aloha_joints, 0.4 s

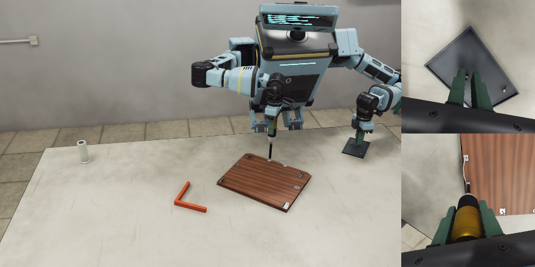R joints 126 44 -94 114 95 -89 10, 463 -182 181, 1 0 -100, 86 -50 1, 35. L joints 69 58 -57 129 -116 96 154, 375 261 29, 0 0 -100, 100 2 0, 11. Torso joints 386. Base. Camera 1791 -573 995, -85 6 -52, 8 100 -3
[1.206, 1.013, -1.000, 2.255, -2.021, 1.677, 2.683, 0.10, 2.206, 0.760, -1.639, 1.983, 1.667, -1.555, 0.177, 0.32, 0.386, 0.000, 0.000, 0.000]

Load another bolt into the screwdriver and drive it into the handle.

[1.185, 1.009, -1.012, 2.239, -2.050, 1.655, 2.674, 0.10, 2.207, 0.760, -1.638, 1.984, 1.669, -1.556, 0.177, 0.23, 0.386, 0.000, 0.000, 0.000]
